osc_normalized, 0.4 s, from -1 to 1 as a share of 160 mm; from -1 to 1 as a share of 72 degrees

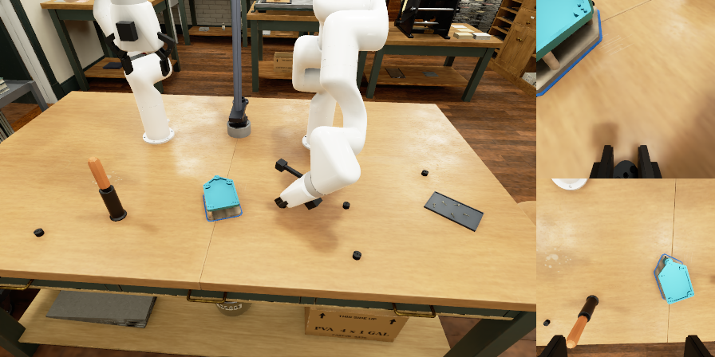R 356 -166 1153, 0 0 -100, 3 100 0, 89. L 437 203 797, -37 -52 -77, -82 58 0, 20. Camera 1093 190 1427, -76 -4 -64, -7 100 1

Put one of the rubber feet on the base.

[0.126, 0.084, 0.029, -0.001, 0.001, -0.334, 0.14, 0.059, -0.028, 0.307, 0.023, 0.143, 0.178, 1.00]
